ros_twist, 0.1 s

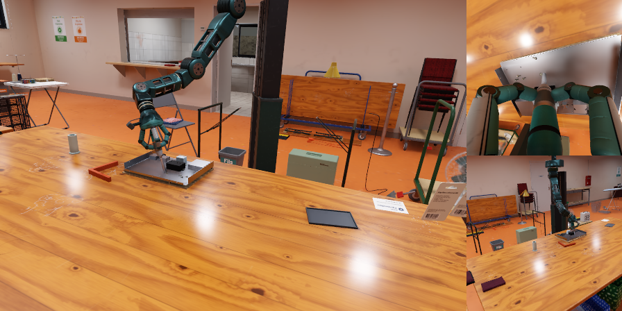R 386 345 113, -24 12 -96, 25 -95 -18, 24, tips 0 -21 135, 18 10 134, -17 10 134. Base. Camera 231 1474 494, -12 -93 -34, -99 11 5

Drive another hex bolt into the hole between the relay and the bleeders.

twist: {linear: {x: 0.000, y: 0.000, z: 0.000}, angular: {x: 0.00, y: 0.00, z: 0.00}}
gripper: {position: 0.009}
thumb: {thumb_x: 0.000, thumb_y: 0.000, thumb_z: 0.000}
index: {index_x: 0.000, index_y: 0.000, index_z: 0.000}
middle: {middle_x: 0.000, middle_y: 0.000, middle_z: 0.000}
cmd_vel: {linear: {x: 0.000, y: 0.000}, angular: {z: 0.00}}
